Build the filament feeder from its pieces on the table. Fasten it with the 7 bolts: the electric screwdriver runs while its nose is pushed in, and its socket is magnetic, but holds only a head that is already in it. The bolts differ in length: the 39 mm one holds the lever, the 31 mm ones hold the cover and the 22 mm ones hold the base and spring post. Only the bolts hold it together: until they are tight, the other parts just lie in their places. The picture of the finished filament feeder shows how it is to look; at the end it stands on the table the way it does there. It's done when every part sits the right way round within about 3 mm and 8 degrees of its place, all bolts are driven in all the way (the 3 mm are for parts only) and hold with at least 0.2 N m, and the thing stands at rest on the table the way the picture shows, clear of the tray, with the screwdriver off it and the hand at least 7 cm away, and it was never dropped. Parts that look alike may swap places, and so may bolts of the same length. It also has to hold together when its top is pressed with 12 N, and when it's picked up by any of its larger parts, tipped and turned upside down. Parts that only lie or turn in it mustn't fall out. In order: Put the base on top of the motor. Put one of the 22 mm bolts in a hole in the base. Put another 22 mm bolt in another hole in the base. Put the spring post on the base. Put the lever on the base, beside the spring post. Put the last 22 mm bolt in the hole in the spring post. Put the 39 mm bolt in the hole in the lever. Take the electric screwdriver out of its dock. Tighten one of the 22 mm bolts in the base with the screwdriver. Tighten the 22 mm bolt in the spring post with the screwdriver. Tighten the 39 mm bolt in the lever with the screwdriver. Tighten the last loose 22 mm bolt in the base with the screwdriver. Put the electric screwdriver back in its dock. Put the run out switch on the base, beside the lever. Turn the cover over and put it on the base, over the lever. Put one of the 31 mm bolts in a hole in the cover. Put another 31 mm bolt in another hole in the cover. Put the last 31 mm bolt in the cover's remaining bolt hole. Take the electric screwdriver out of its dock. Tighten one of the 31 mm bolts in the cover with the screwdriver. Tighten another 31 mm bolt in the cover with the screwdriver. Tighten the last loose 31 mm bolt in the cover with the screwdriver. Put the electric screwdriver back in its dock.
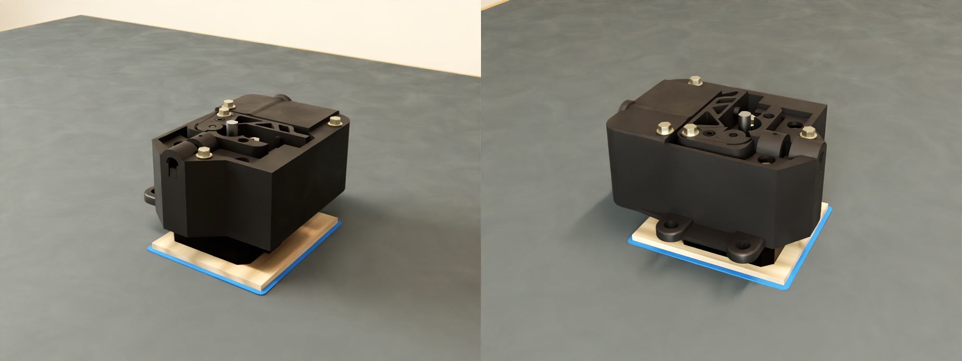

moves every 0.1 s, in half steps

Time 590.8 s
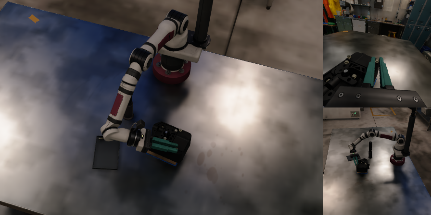C553 R538864481596524488489497401011

R500502500
hold
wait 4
R500502502
R500506502
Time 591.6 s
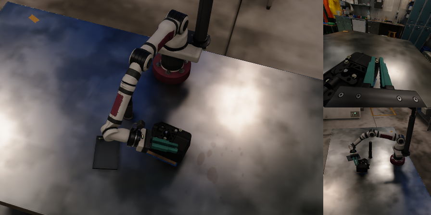C553 R538864481596523488489497401011

R498508500500500500514
R498506500500498500504
hold
hold
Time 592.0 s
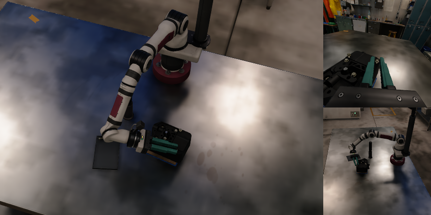C553 R538865481597523489489497401015

hold
hold
hold
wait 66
R496498500
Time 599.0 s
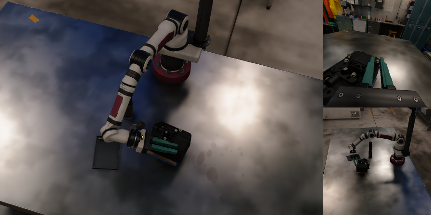C553 R538865481597523489489497401015

R492496501
R482494504496500502500
R472490505493500505500
R466486506483498508500
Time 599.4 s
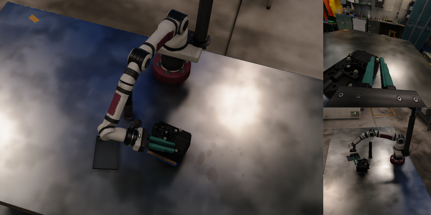C553 R534864481596525488489494401015

R463482507471494514500
R463482511462490521500
R465482510455488526500
R467486510449486526500
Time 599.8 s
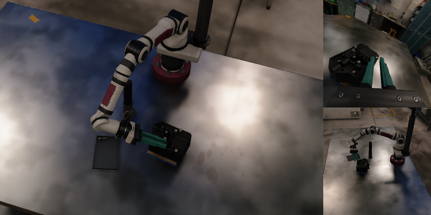C553 R526860483593534486498467406015

R467490512449484528500
R467494512451482530500
R467496512451480530500
R465498512454478532500
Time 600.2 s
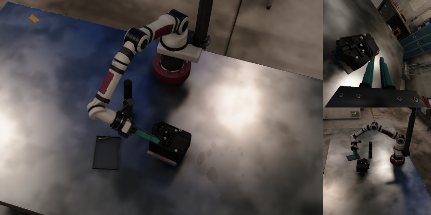C553 R518859485586547481519435426015

R465500512456476532503
R465500512458472533500
R465502512458470533496
R465504512460470533500
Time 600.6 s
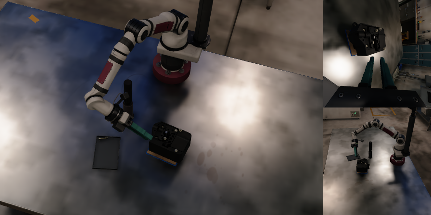C553 R510859487577560479548423458017

R463508513462468533500
R463508513464466535500
R463508513466464534500
R463510513468462534500
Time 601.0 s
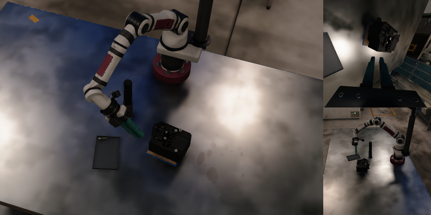C553 R502860489566572478572431494013

R463510513470460534500
R463512515472458536500
R463514515474458535500
R463514515476456533500
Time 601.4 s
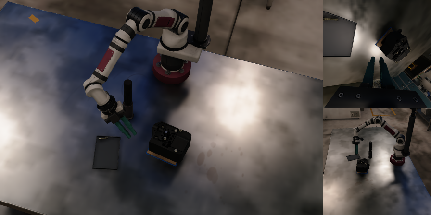C553 R495862492553582480583454532013

R462514515480454533500
R462516515482452532500
R462518515484452532500
R462520515486452532500
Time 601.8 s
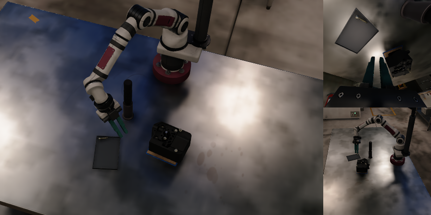C553 R487866495540590483573480565013

R462520515490448531500
R464522517492448531500
R462524517493448529500
R462526517497446527500
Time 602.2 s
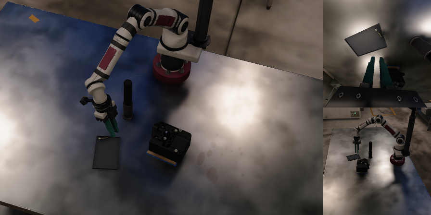C553 R479870498524596488544500590013

R462528515499446526500
R462530515501446526500
R462532517505446524500
R464534517507450521500
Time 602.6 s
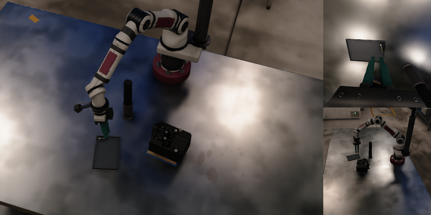C553 R471877502510599496504504600013

R469534514506456517500
R477528509506466513500
R485520506503478510500
R492512503502490504500
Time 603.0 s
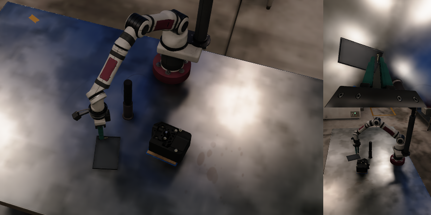C553 R465883504500600501477499597013

hold
R500500500500500502500
hold
hold
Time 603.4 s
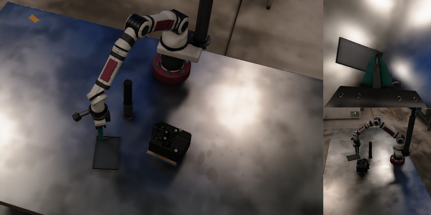C553 R465884504499600501476498597013

hold
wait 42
R500506500500498500500
R500512500
R502516500500498500500
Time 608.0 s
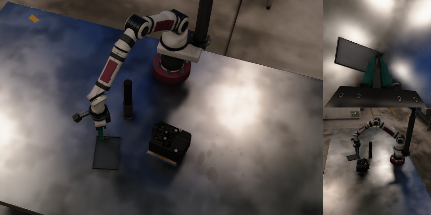C553 R465886504499600501475498597013

R502518500500496500500
R502516500500494500500
R502510498500492500500
R501504494500490500500
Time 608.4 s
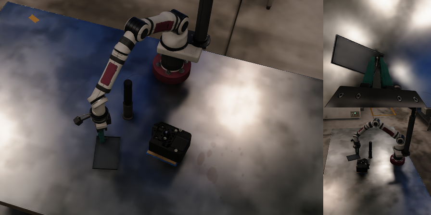C553 R466889504499600502470498595013

R501502492500488500500
R501502492498488500500
R501502494498488500500
R501504496500490500500
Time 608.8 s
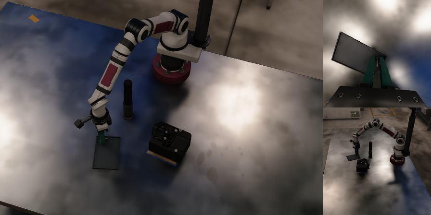C553 R466889503499600501462499592013

R501506496
R502506498
hold
R500502500
R500502500500500500487
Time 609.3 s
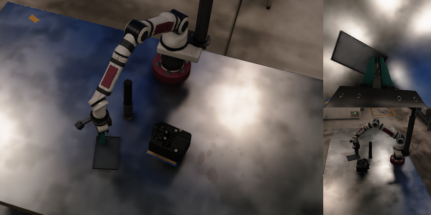C553 R466890502499600501461498592014

hold
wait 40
R500500500
hold
R500498500500506500500
